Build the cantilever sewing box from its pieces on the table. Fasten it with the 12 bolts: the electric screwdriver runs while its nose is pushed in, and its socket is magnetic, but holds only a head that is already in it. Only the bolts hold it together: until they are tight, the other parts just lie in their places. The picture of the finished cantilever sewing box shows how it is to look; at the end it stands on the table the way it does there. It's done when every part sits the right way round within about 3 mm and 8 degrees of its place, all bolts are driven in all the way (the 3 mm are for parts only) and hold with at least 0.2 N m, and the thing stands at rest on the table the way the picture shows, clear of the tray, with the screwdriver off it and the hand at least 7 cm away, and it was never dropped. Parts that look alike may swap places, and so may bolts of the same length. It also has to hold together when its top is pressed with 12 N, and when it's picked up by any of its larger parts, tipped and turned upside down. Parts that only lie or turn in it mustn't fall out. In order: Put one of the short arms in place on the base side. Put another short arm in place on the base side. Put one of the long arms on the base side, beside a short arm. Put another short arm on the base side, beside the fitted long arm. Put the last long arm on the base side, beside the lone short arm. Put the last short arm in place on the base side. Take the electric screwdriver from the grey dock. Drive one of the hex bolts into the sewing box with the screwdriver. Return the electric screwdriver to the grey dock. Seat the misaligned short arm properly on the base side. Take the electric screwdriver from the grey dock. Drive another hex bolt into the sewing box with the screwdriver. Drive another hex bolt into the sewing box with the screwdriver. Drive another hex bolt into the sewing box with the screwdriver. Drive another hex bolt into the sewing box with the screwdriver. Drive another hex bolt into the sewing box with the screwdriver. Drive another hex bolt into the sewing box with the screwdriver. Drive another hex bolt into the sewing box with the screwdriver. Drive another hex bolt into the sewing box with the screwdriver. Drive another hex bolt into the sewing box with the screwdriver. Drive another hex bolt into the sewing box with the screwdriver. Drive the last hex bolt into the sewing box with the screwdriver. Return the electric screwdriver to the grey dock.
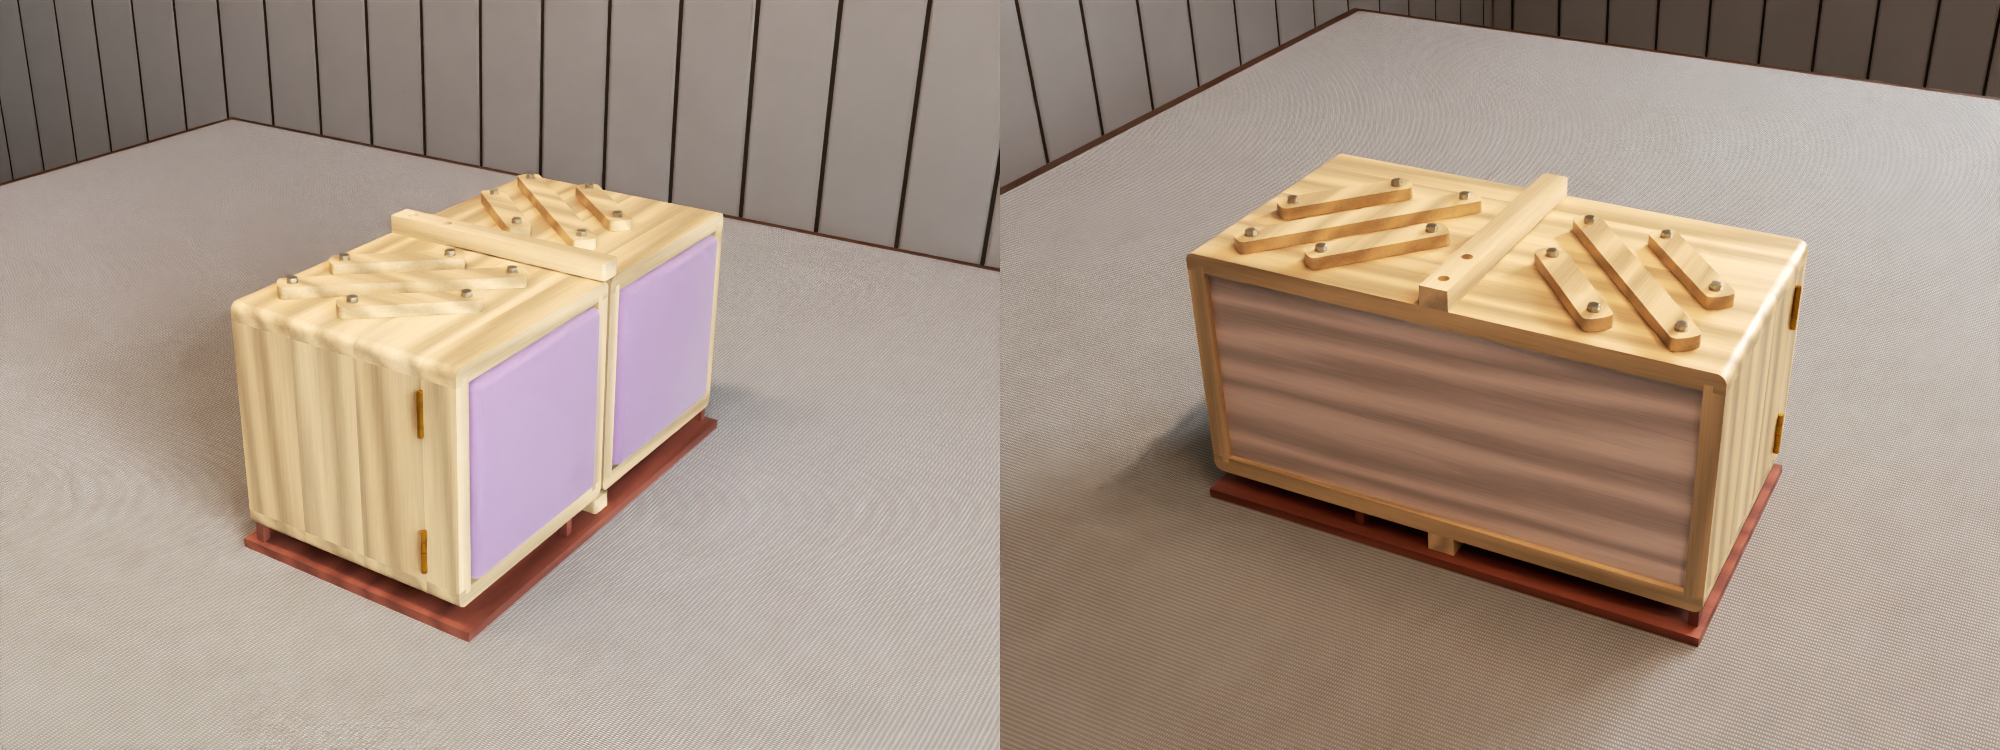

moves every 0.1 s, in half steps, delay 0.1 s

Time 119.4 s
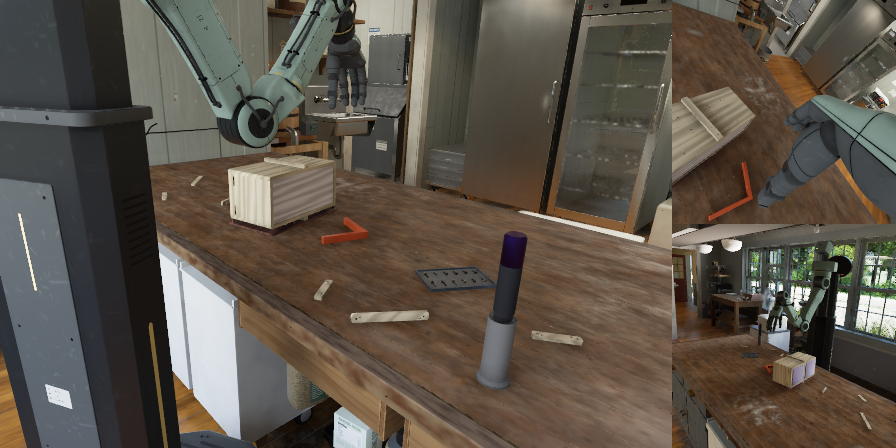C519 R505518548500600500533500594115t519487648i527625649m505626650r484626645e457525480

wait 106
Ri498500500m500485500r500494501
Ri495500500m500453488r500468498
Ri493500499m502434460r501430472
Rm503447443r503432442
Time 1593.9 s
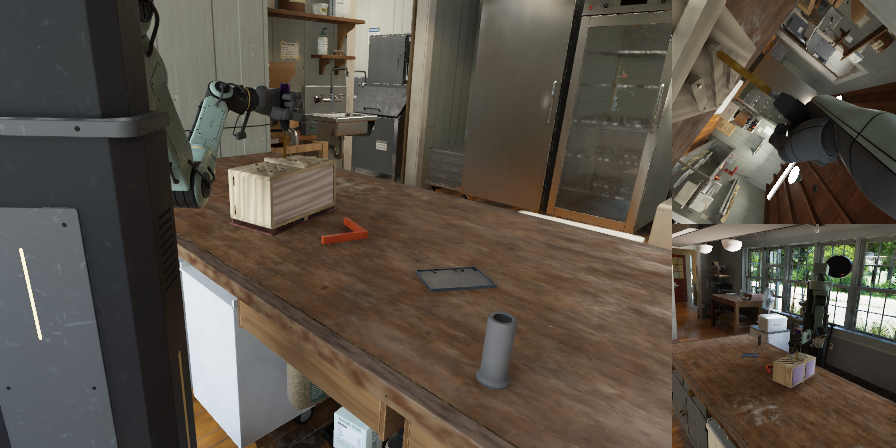C519 R482527585600505494505504600000t544576623i527550577m507548577r487545571e421560483

R500510500
hold
hold
hold
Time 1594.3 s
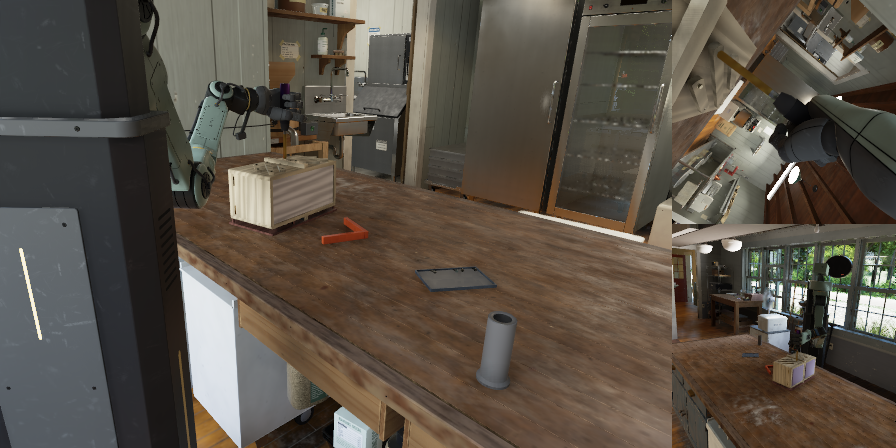C519 R482527585600505494505504600000t544576623i527550577m507548577r487545571e421560483

Rm499503497
R502510501
hold
hold
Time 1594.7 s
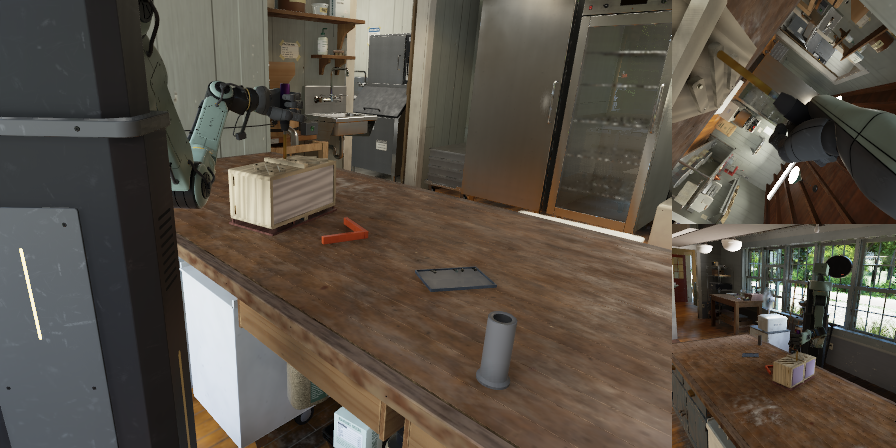C519 R482527585600505494505504600000t544576623i527550577m507548577r487545571e421560483

hold
Ri500507493
hold
hold
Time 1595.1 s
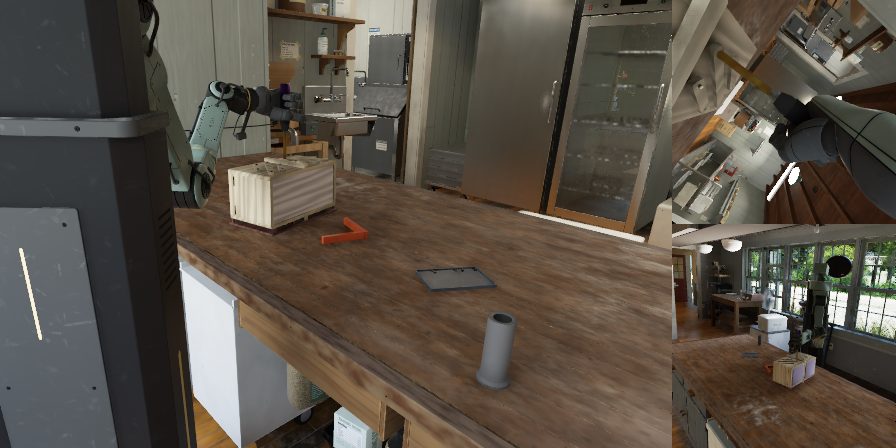C519 R482527585600505495505504600000t544576623i527550578m507548578r487545571e421560483

Rm501503496
Ri501507493
hold
hold
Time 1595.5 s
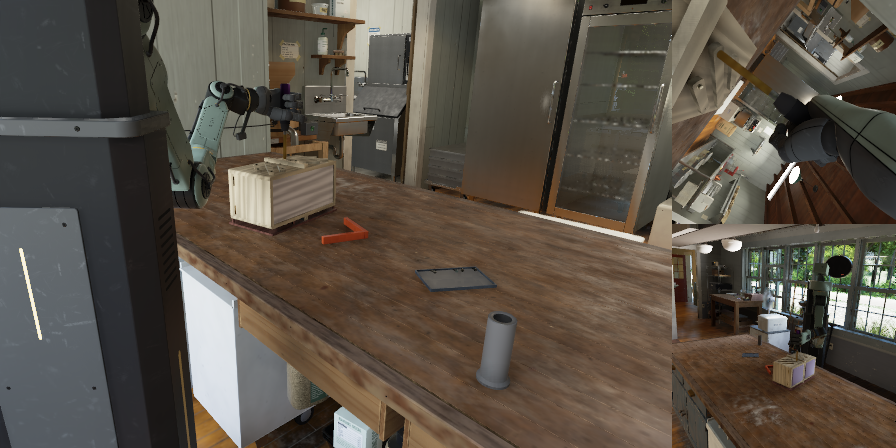C519 R482527585600505494505504600000t544576623i527550577m507548577r487545571e421560483

Rm500504497
hold
hold
hold
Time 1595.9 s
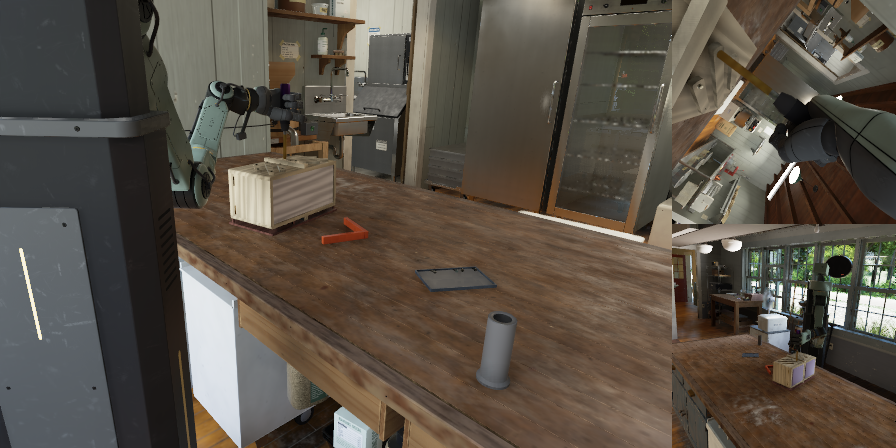C519 R482527585600505494505504600000t544576623i527550577m507548577r487545571e421560483

Ri501507493
hold
hold
hold
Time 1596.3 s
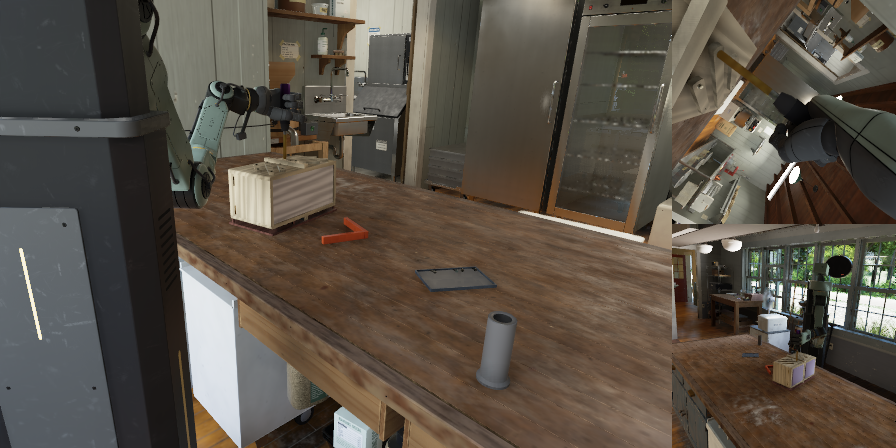C519 R482527585600505494505504600000t544576623i527550577m507548577r487545571e421560483

hold
hold
hold
hold
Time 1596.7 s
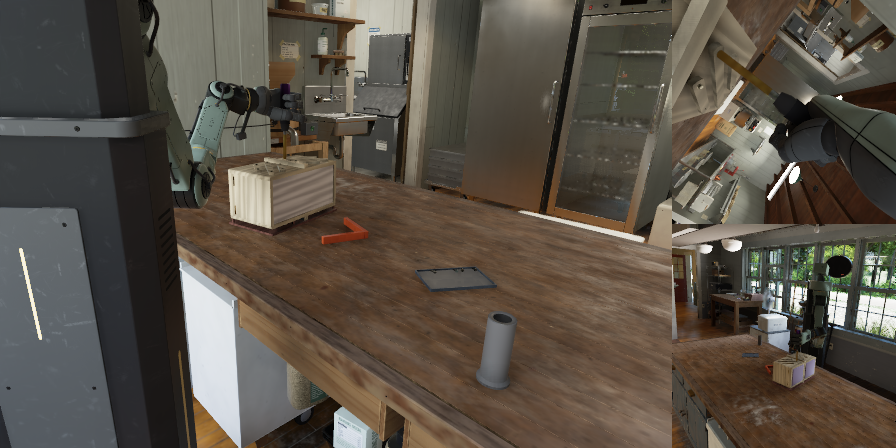C519 R482527585600505494505504600000t544576623i527550577m507548577r487545571e421560483

hold
hold
hold
hold
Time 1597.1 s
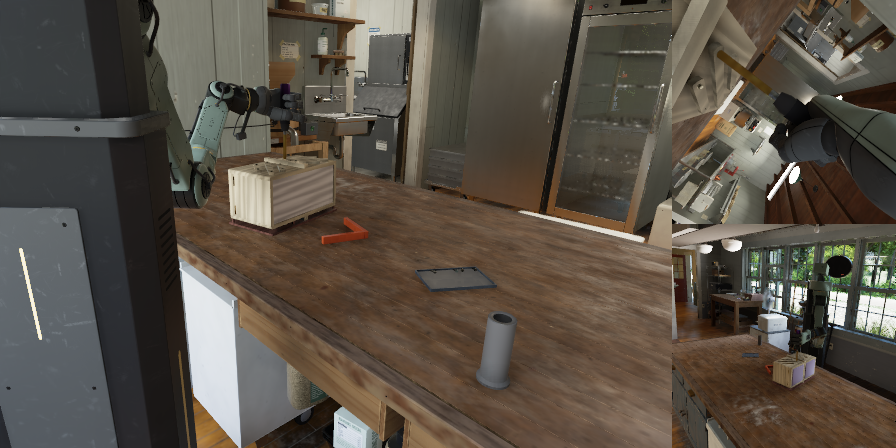C519 R482527585600505494505504600000t544576623i527550577m507548577r487545571e421560483

hold
Ri502507493
Rm499504497
Rr500501497
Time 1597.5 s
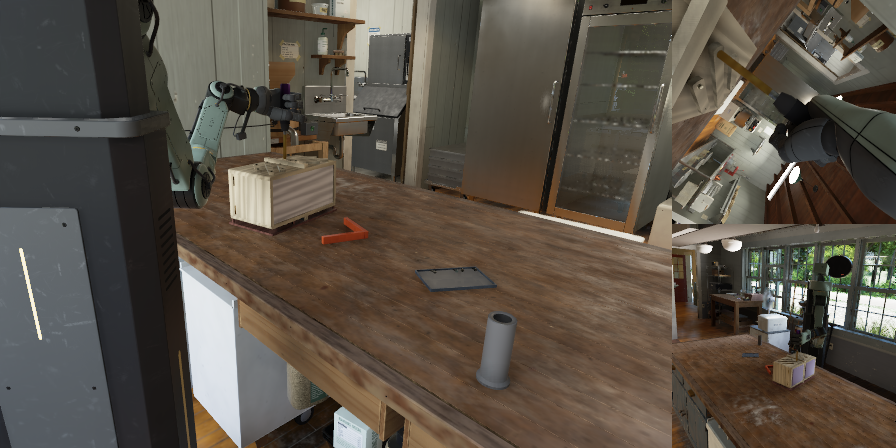C519 R482527585600505494505504600000t544576623i527550577m507548577r487545571e421560483

hold
Ri501507493
hold
hold
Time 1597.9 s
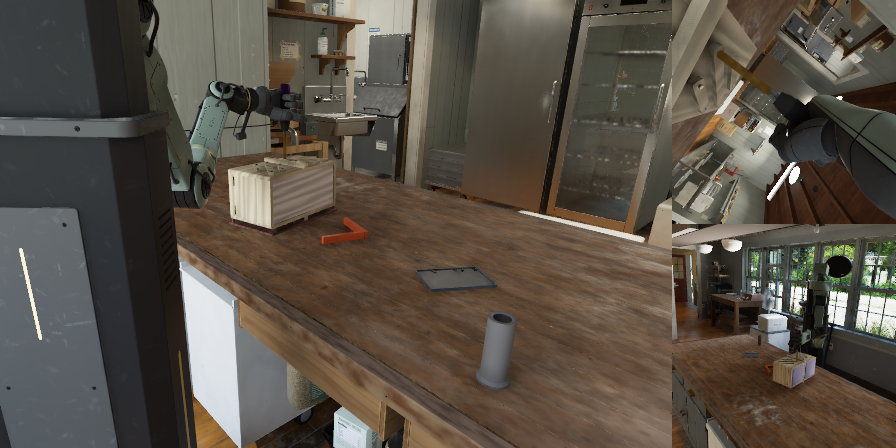C519 R482527585600505494505504600000t544576623i528550577m506548577r487545570e421560483

Ri500507493m500504496
Rr500502498
hold
Rm501504497
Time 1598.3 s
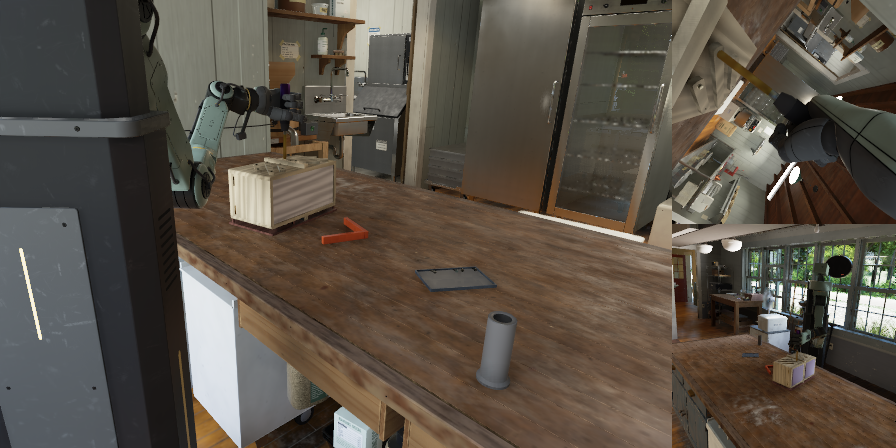C519 R482527585600505494505504600000t544576623i527550577m507548577r487545570e421560483

hold
hold
hold
hold
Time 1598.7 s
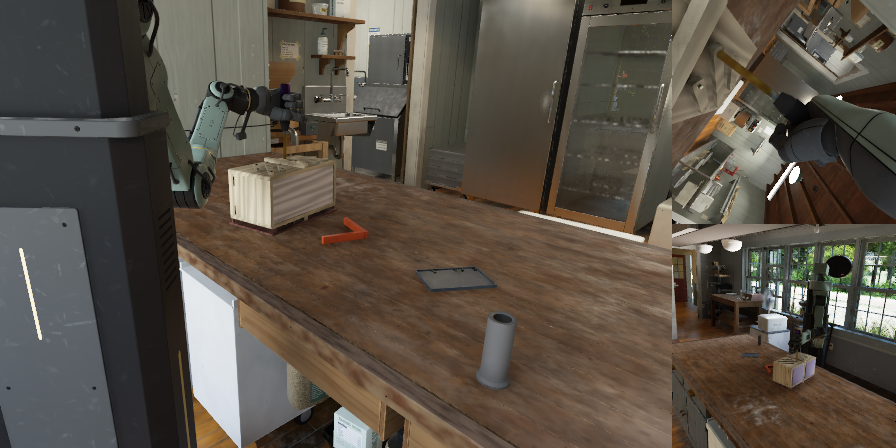C519 R482527585600505494505504600000t544576623i527550577m507548577r487545571e421560483

hold
R502502501
R500496500i501507493
R497486501r500502499
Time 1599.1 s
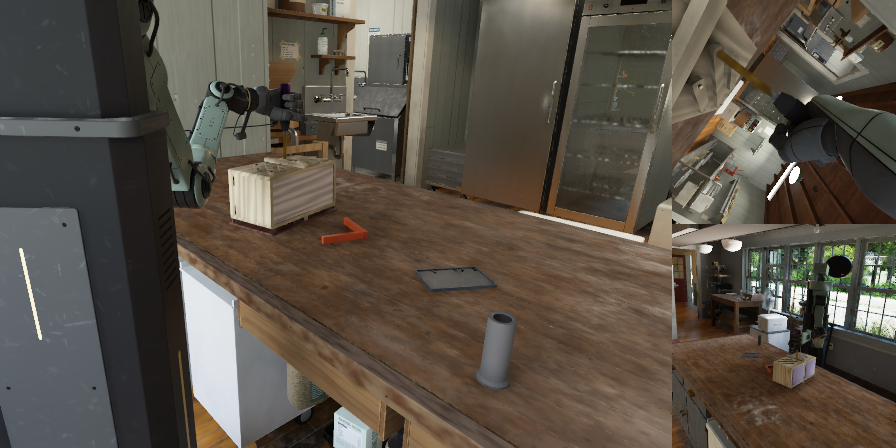C519 R482527585600505494505504600000t544576623i527550577m507548577r487545571e421560483

R493476503
R492474502500500496500
Rm499504496r500501498
hold
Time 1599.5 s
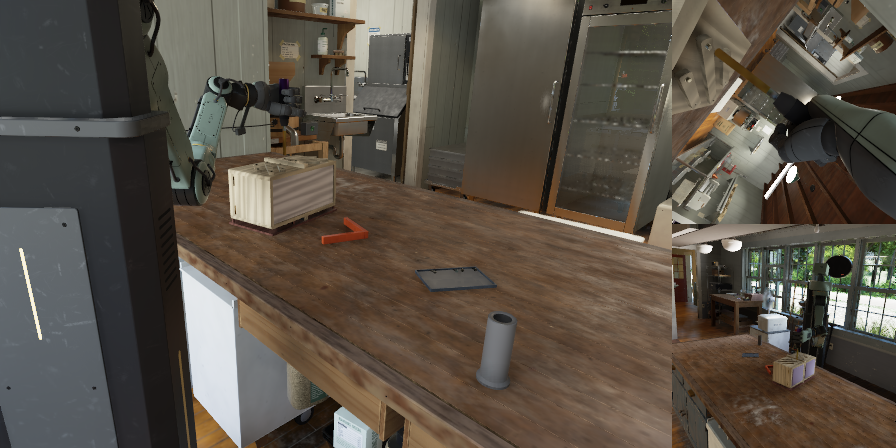C519 R481523586600503494506505600000t544576623i527550577m507548577r487545571e420559485

R502500501
hold
hold
hold
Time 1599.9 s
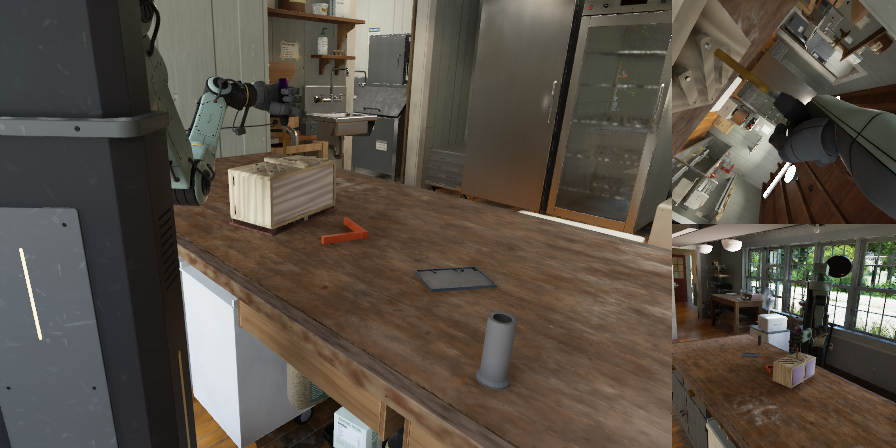C519 R481523586600502494506505600000t544576623i527550577m507548577r487545571e420559485

hold
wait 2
R499498497501500503500m500504497
hold
hold
